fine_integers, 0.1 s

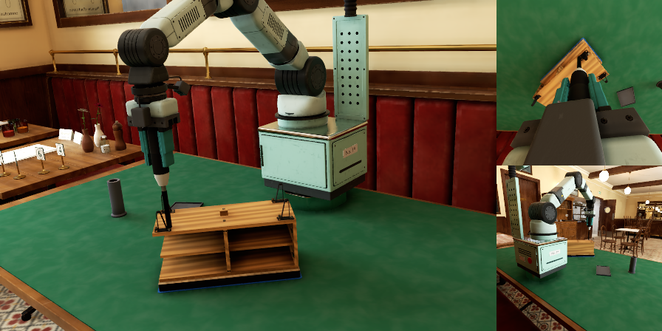R 592 43 298, -1 0 -100, 24 -97 0, 33. Camera 1178 846 573, -69 -66 -30, -67 74 -8
59185,4288,29821,-31154,-3804,106,3300

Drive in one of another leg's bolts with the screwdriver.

59198,4206,29735,-31164,-3795,104,44
